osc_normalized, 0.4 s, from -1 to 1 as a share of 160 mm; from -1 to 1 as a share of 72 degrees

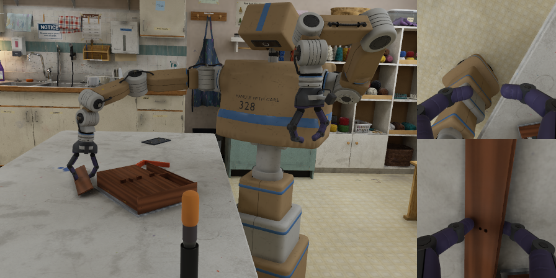R 418 -614 20, 9 -7 -99, -81 58 -12, 27, tips 0 -25 144, 0 19 144. L 415 245 282, -1 5 -100, 84 -53 -4, 32, tips 0 25 131, 0 -24 131. Base. Camera 1395 468 506, -86 -46 -23, -48 88 3

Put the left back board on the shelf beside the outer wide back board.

[0.030, -0.020, 0.042, 0.000, 0.000, 0.000, 0.72, 0.000, 0.020, -0.001, 0.000, -0.006, 0.005, 0.000, 0.000, 0.000, 0.000, 0.000, 0.000, 0.48, 0.000, 0.000, 0.000, 0.000, 0.000, 0.000, 0.000, 0.000, 0.000]
